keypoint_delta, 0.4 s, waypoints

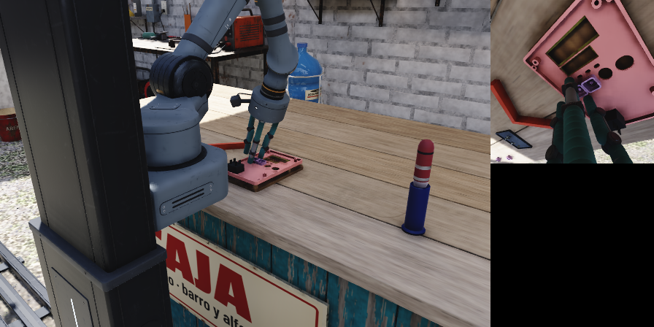R 14 439 1122, -25 94 24, 68 34 -64, 35. Base. Camera 1242, -1 38 92, 100 2 0

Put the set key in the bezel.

R499490499501501501501501501 B500500500
